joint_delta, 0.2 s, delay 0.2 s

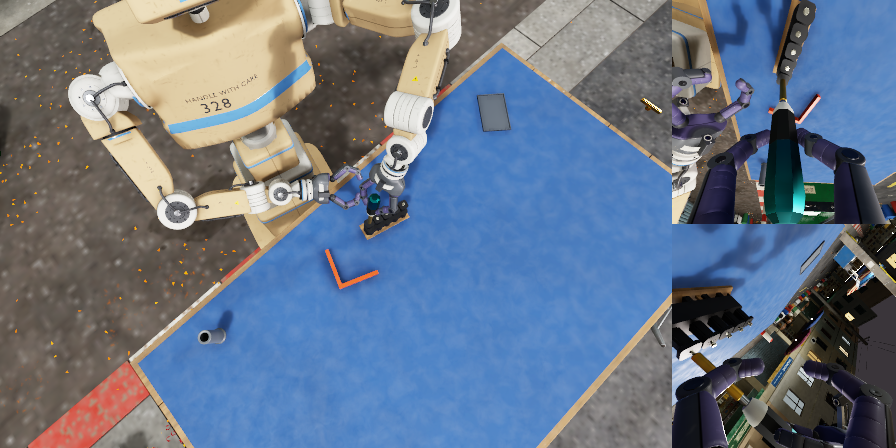R joints 53 4 -100 82 15 -9 14, 386 195 180, 35 92 -18, -57 36 74, 40, tips 0 -29 130, 0 28 131. L joints 110 32 -110 90 -58 20 -5, 472 177 251, 11 -34 -93, 93 36 -2, 23, tips 0 20 146, 0 -20 146. Torso joints 532. Base. Camera 715 -10 1136, -27 8 -96, 46 88 -5

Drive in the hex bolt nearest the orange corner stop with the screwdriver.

R500500500500500500500499i500500500 L501500500500499501500485t500475488i500537480
